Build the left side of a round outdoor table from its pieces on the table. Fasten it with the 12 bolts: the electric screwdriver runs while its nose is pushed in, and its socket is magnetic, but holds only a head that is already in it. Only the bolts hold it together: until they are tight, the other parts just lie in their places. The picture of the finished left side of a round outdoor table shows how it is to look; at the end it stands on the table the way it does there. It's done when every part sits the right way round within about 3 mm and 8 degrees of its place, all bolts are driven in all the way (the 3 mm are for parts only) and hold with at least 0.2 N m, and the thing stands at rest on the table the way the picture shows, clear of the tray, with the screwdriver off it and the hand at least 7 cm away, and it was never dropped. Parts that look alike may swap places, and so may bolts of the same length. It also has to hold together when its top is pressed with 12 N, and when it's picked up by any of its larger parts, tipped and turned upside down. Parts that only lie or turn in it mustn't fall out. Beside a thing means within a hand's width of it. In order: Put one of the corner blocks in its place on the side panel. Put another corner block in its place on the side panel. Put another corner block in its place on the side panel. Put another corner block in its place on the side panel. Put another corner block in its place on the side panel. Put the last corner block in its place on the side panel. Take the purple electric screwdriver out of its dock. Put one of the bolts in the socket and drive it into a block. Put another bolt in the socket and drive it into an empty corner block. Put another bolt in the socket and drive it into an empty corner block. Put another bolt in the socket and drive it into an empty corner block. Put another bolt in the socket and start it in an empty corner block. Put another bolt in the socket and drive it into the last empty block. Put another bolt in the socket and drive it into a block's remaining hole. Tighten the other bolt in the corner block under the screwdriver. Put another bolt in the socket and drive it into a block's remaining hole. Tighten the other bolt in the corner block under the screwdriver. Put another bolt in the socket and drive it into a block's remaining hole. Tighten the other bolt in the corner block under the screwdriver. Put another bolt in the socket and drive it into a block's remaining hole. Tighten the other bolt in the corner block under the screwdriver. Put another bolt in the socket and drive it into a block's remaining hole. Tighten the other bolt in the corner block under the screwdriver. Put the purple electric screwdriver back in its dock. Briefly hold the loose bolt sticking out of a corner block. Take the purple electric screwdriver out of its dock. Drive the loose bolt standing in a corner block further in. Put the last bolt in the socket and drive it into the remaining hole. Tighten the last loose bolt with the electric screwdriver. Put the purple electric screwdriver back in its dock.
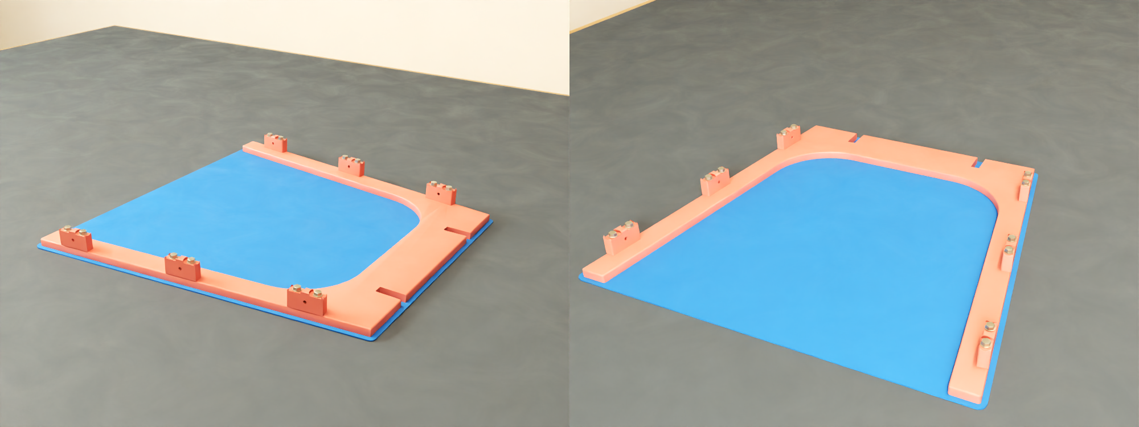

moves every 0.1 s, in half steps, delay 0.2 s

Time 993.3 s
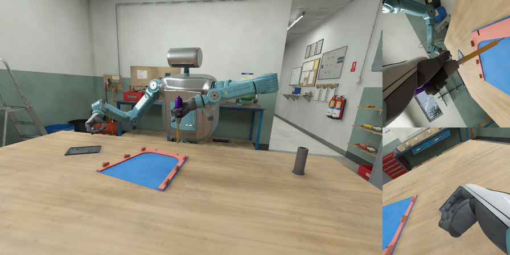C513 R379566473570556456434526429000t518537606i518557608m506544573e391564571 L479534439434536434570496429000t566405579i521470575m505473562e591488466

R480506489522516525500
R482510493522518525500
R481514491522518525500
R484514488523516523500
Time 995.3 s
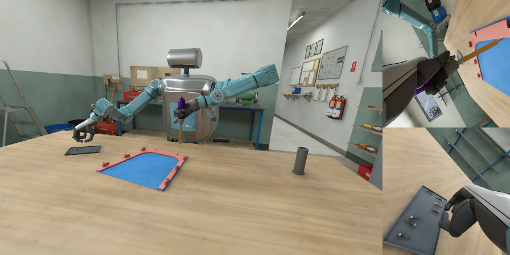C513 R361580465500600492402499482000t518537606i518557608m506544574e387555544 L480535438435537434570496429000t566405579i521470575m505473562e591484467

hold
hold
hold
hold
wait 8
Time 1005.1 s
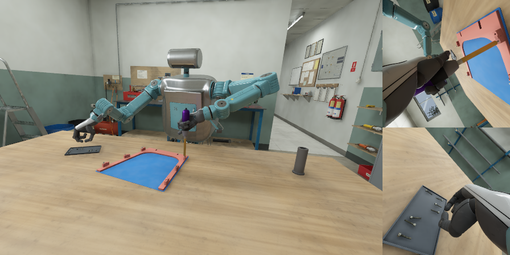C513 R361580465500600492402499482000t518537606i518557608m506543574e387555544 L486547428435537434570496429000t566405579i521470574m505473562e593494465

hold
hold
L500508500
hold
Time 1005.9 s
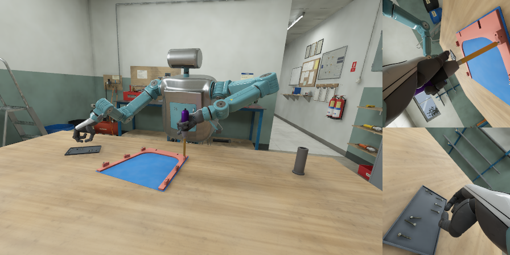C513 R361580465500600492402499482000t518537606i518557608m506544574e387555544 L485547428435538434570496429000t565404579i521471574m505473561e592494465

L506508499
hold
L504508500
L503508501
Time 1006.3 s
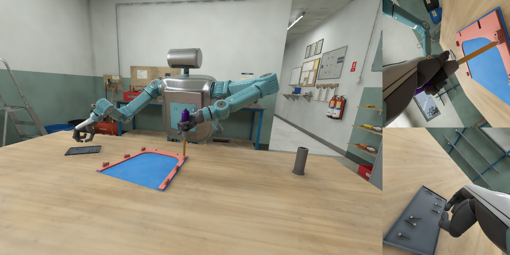C513 R361580465500600492402499482000t518537606i518557608m506543574e387555544 L486547428435538434570496429000t565404579i521471574m505473561e593494465

L502508504
hold
L501508502
hold
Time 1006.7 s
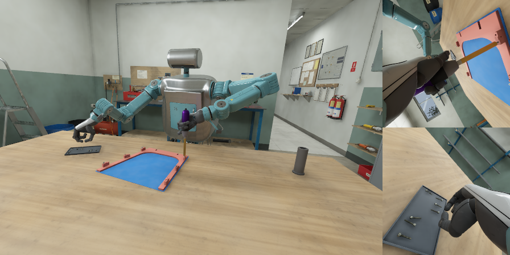C513 R361580465500600492402499482000t518537606i518557608m506543574e387555544 L486547428435538434570496429000t565404579i521471574m505473561e593494465

L503504501
hold
L501506497
L499508498
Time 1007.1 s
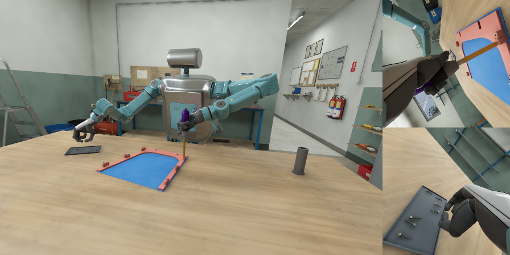C513 R361580465500600492402499482000t518537606i518557608m506543574e387555544 L486547428435537433570496429000t564403579i521471574m505473561e593495465

hold
hold
hold
hold
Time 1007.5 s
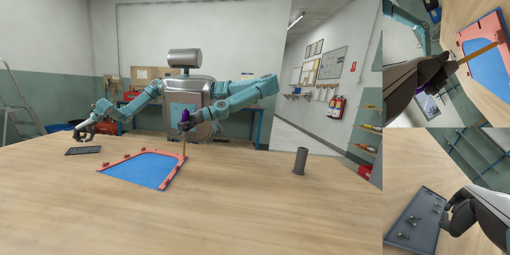C513 R361580465500600492402499482000t518537606i518557608m506543574e387555544 L486547428435537433570496429000t565404579i521471574m505473561e593495465

hold
hold
L503502501
L505502498
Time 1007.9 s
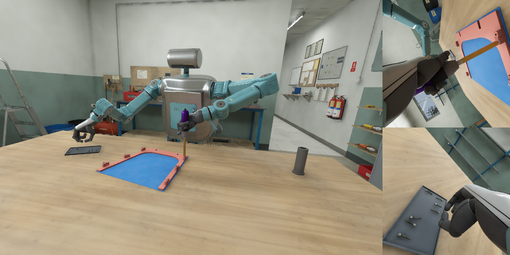C513 R361580465500600492402499482000t518537606i518557608m506544574e387555544 L485547428436537433570495429000t565404579i521471574m505473561e593495465

hold
L505504498503502503500
L515504494505502511500
L526502490508500518500e527538516
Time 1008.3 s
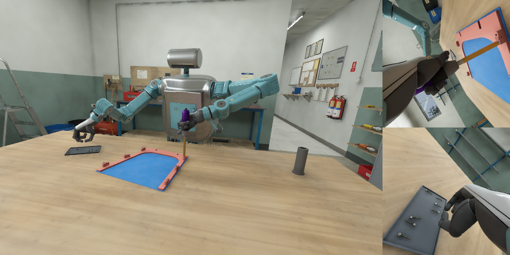C513 R361580465500600492402499482000t518537606i518557608m506543574e387555544 L486547428434536434570496429000t564403579i521471574m505473561e594495466

Re500500500 L536504488511500526500
L544506485512502532500e531552526
L549506487511502535500
L542510492512502532500
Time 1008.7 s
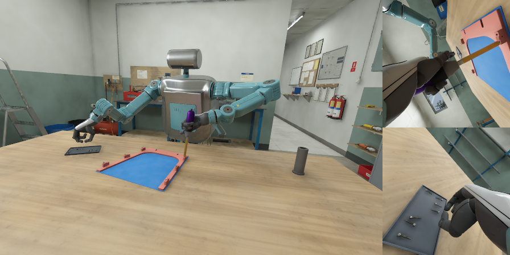C513 R361580465500600491402499482000t518537606i518557608m506543574e387555544 L492546426429527435569511429000t565404579i521471575m505473562e600504470

L526504495507500521500
L509498500503500507500
L493490503500500496500
L483482505498500490500
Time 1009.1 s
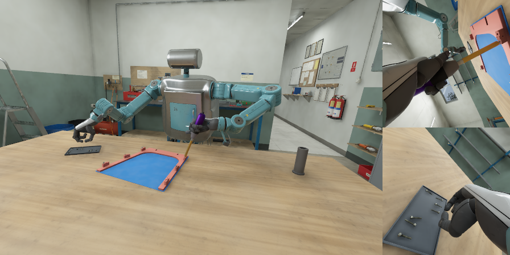C513 R361580465500600492402499482000t518537606i518557608m506543574e387555544 L498546425425519436566524429000t565404579i521471575m505473562e603509473

L479476507499500487500
L478480505499500487500
L486490502500500491500
L494496501
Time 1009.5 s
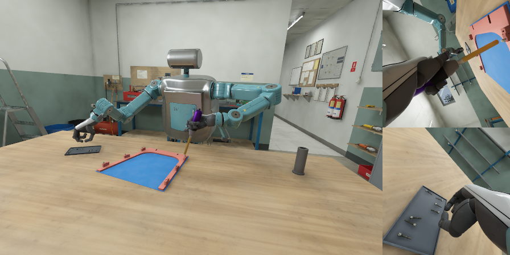C513 R361580465500600492402499482000t518537606i518557608m506543574e387555544 L494542426427523436568517429000t565404579i521471575m505473562e602506472

hold
hold
hold
hold
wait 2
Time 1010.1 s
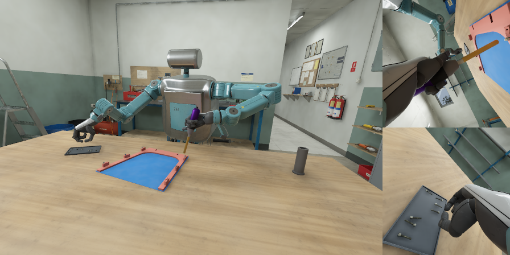C513 R361580465500600492402499482000t518537606i518557608m506543574e387555544 L493542426427525436568517429000t565404579i521471575m505473562e602506472

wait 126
Rt500501499i500498501
Rt501504494i499495509
Rt502507485i499492515
Rt502506481i499492514
Rt502504481
hold
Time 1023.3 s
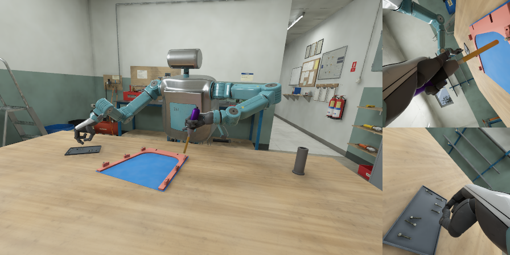C513 R361580465500600492402499482000t519543593i517552624m506544574e387555544 L493542426427525436568517429000t565404579i521471575m505473562e602506472

hold
hold
Rt501500498
hold
hold
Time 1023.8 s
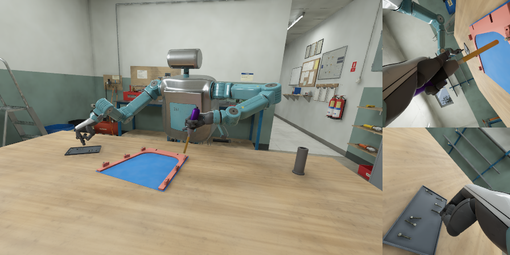C513 R361580465500600492402499482000t521544580i517547624m506544574e387555544 L493542426427525436568517429000t565404579i521471575m505473562e602506472

hold
R500498500 L500498500
R497492499 L501484502
R493482494500498500500 L501468502
R483472490503494501500 L499460503
R473468484506490499500 L499462503
R462472479506486499500 L500474500
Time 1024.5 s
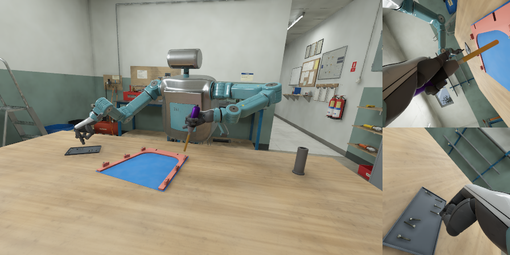C513 R360578464500600492402499481000t521544580i517547624m506544574e386553542 L493538426427525436568516429000t565404579i521471575m505473562e603504473

R456480476507484501500 L500490500
R456498476507486501500
R464514479507488501500
R478526486504492500500
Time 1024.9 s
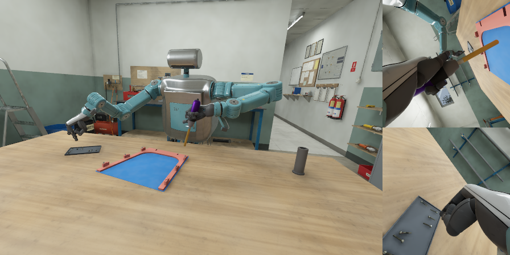C513 R352573460501600497404500471000t521544580i517547624m506544574e384546537 L493534426427525436568516429000t565404579i521471575m505473562e603503473

R490532491501496502500
R497530497
R500524500
R501516502
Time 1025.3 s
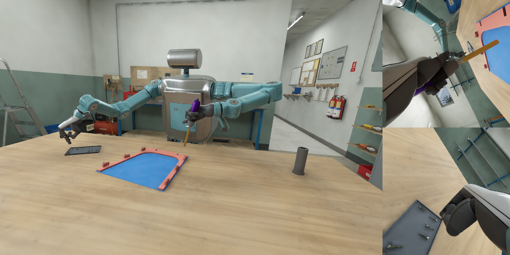C513 R348578457500600501406501466000t521544580i517547624m506544574e384546536 L493534426427525436568517429000t565404579i521471575m505473562e603503473

R500512500500498500500
R500506500
hold
hold
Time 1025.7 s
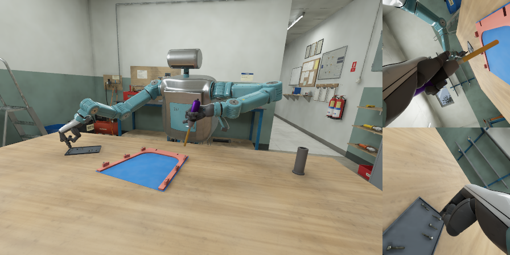C513 R348582457500600501406500465000t521544580i517547624m506544574e385547536 L493534426427525436568517429000t565404579i521471575m505473562e603503473

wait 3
R500500500
R500502500
R500504500
R500506500
R500506500
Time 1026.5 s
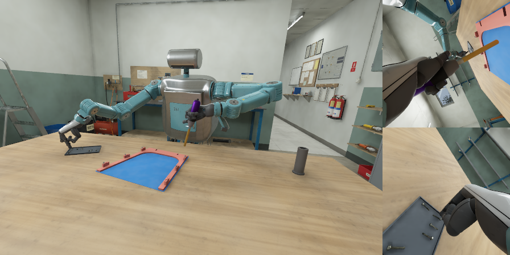C513 R348582457500600501406500465000t521544580i517547624m506544574e385548536 L493534426427525436568517429000t565404579i521471575m505473562e603503473

R500506500
R500506500
R500506500
R501506502
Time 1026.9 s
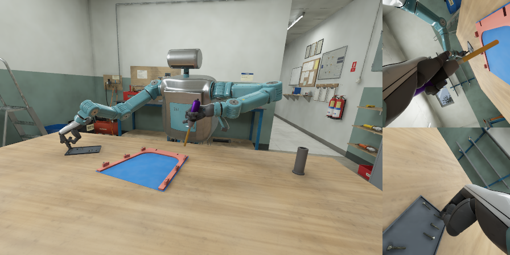C513 R348584457500600501406500465000t521544580i518546624m506544574e385548537 L493534426427525436568517429000t565404579i521471575m505473562e603503473

R500500500
R498498501i499503501
hold
Ri499504501
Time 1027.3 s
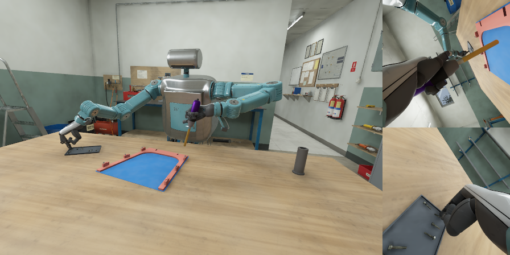C513 R348584457500600501406500465000t521544580i518546624m506544574e385548537 L493534426427525436568517429000t565404579i521471575m505473562e603503473

hold
Ri499504501
R500500500
hold
R500498500i499505502
hold
R501498502i499506502
R502498504
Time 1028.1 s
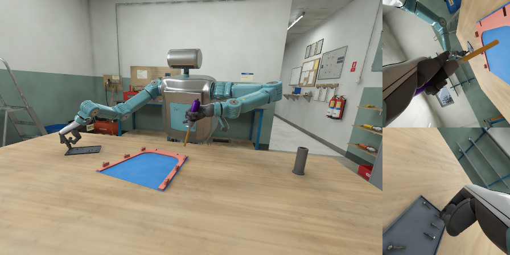C513 R348583457500600501406500465000t521544580i517547624m506544574e385548537 L493534426427525436568517429000t565404579i521471575m505473562e603503473

R501500506i499503501
R502502510i499503501
R503502512
R505500511
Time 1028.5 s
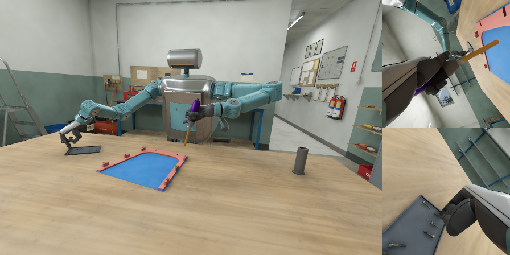C513 R348583458500600500406500465000t521544580i517549625m506544574e385549538 L493534426427525436568517429000t565404579i521471575m505473562e603503473

R503490507i500499500
R502482504i501497499
R501470502
R500460500
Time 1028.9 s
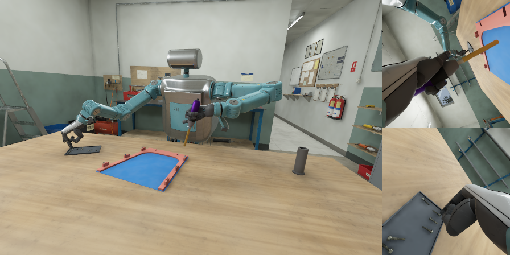C513 R349582460500600500406500465000t521544580i517551625m506544574e384549539 L493534426427525436568517429000t565404579i521471575m505473562e603503473

R499462498i500499500
R499474498
R500486500
R500494500
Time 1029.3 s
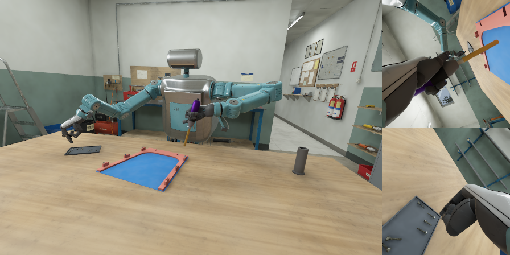C513 R349575460500600500406500465000t521544580i517548625m506544574e383547538 L493534426427525436568517429000t565404579i521471575m505473562e603503473

hold
hold
hold
hold
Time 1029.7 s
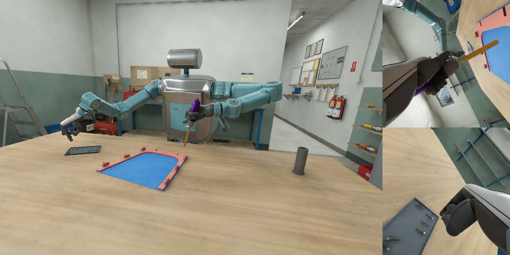C513 R349574460500600501406500465000t521544580i517548625m506544574e383546538 L493534426427525436568517429000t565404579i521471575m505473562e603503473

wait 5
Rt499501502i499503501
Rt499500515i498517504
Rt497483537i498532504
Rt495455541i498549499
Rt495445527i500539497
hold
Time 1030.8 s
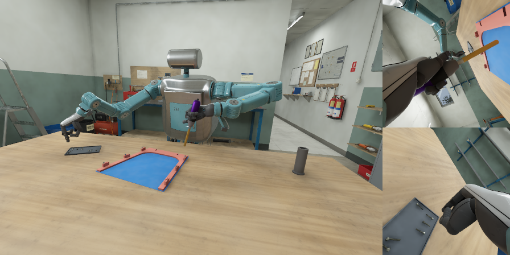C513 R349574460500600501406500465015t518530615i515576629m506544574e383546538 L493534426427525436568517429000t565404579i521471575m505473562e603503473

Rt499482498i500514496
Rt500494498
hold
hold
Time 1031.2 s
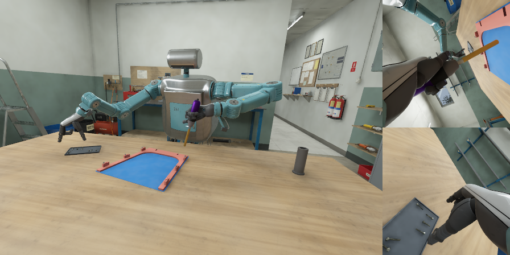C513 R349574460500600501406500465068t515490623i515601625m506544574e383546538 L493534426427525436568517429000t565404579i521471575m505473562e603503473

Rt500499500
Rt500506501i500499500
R500504500497504499500t500513502i500493501
R500510500496510500500t500516500i500490500
R498520501493516499500t500513495
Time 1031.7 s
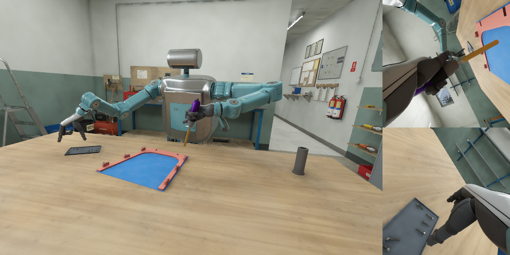C513 R349574460500600500406500466062t515494624i515597626m506544574e383547538 L493534426427525436568517429000t565404579i521471575m505473562e603503473

R498528501488520499500t500512489i500497498
R500526500489518500500t501512484i500494490
R500518500494514501500t501510487i501489483
R500508500496508500500t501512492i501490484
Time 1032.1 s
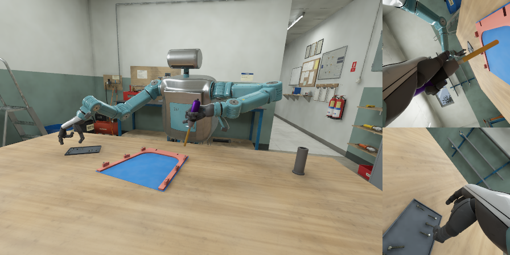C513 R349579460500600493402499479039t516512614i515588624m506544574e385550539 L493534426427525436568517429000t565404579i521471575m505473562e603503473

Rt500510497i501491490
Rt501511499i501490497
Rt501509499i501490499
Rt501505500i502488500
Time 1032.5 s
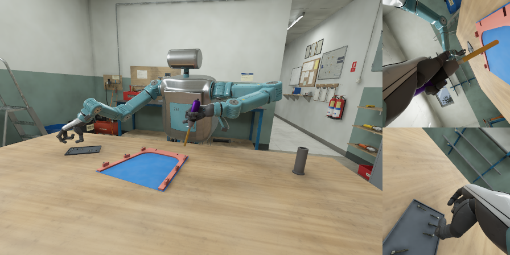C513 R349580460500600491402499482019t517524607i516574608m506544574e386551539 L493534426427525436568517429000t565404579i521471575m505473562e603503473

Rt500503500i501488500
Rt500503500i501493500
Rt500505500i500495500
Rt500503500i500499500
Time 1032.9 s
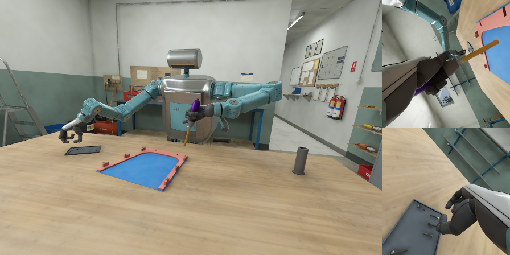C513 R349580460500600491402499482006t517531607i518560608m506544574e386551539 L493534426427525436568517429000t565404579i521471575m505473562e603503473

Rt500497499i501496499m500500499
Rt500500498i501493497m500500497
Rt500502498i501493497
Rm500500497
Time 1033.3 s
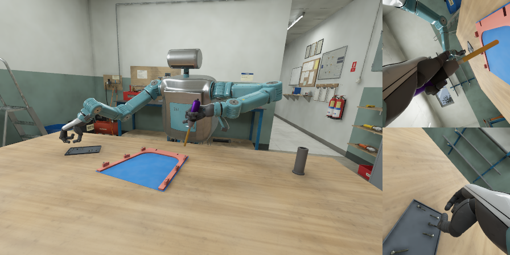C513 R349580460500600491402499482003t517532606i519556607m506544573e386551539 L493534426427525436568517429000t565404579i521471575m505473562e603503473

Rt500503499m500500497
Rt501503499m500500497
Rt500501502i499505503m500499504
Rm500499504
